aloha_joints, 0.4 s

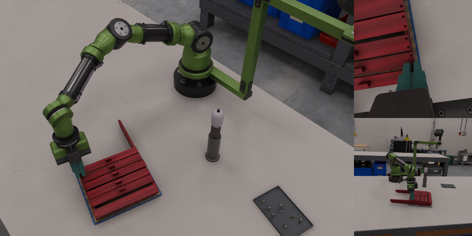R joints 15 66 55 57 -70 86 -73, 572 104 62, 4 14 -99, 97 -25 0, 5. Camera 744 731 910, -45 -51 -73, -75 67 0
[0.269, 1.157, 0.967, 0.987, -1.215, 1.496, -1.268, 0.05]

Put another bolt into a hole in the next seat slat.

[0.271, 1.150, 0.970, 0.991, -1.210, 1.498, -1.269, 0.21]
